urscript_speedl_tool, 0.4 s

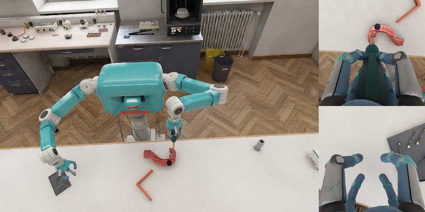R -582 1098 452, 19 98 -5, -86 19 47, 48, tips 0 -31 123, 30 0 123, 0 30 123, -30 0 123. L 49 843 556, 0 100 -2, -63 -2 -78, 25, tips 0 20 123, 19 0 123, 0 -19 123, -20 0 123. Base. Camera 1930, -3 74 67, 100 4 0

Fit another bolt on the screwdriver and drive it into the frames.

speedl(in_tool([0.136, 0.142, -0.020, -0.31, 0.10, 0.42]), a=5) # right
rq_move(145) # right
set_thumb([0.000, -0.006, 0.000]) # right
set_index([0.007, 0.000, 0.000]) # right
set_middle([0.000, 0.007, 0.000]) # right
set_ring([-0.007, 0.000, 0.000]) # right
speedl(in_tool([0.000, 0.000, 0.000, 0.00, 0.00, 0.00]), a=5) # left
rq_move(234) # left
set_thumb([0.000, 0.000, 0.000]) # left
set_index([0.000, 0.000, 0.000]) # left
set_middle([0.000, 0.000, 0.000]) # left
set_ring([0.000, 0.000, 0.000]) # left
set_base([0.000, 0.000, 0.000])
